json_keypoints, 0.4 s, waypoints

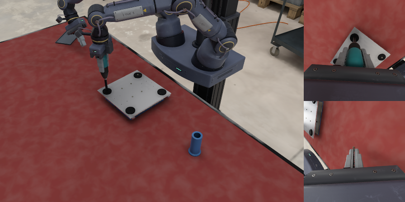R 486 -363 77, 4 66 -75, 47 -68 -56, 2. L 575 17 180, 0 0 -100, -82 -57 0, 35. Base. Camera 1029 912 872, -46 -58 -67, -79 62 0
{"right": {"points": [481.4, -441.5, 167.0, 481.3, -355.4, 82.7, 491.6, -370.1, 70.5]}, "left": {"points": [575.2, 16.6, 299.6, 552.3, 1.1, 179.7, 597.5, 32.1, 179.6]}, "base": [0.0, 0.0, 0.000]}

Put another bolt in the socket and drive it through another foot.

{"right": {"points": [479.5, -377.7, 152.3, 477.5, -279.8, 82.1, 491.1, -289.5, 71.1]}, "left": {"points": [575.0, 16.7, 295.6, 566.2, 10.6, 175.7, 583.5, 22.6, 175.6]}, "base": [0.0, 0.8, 0.000]}
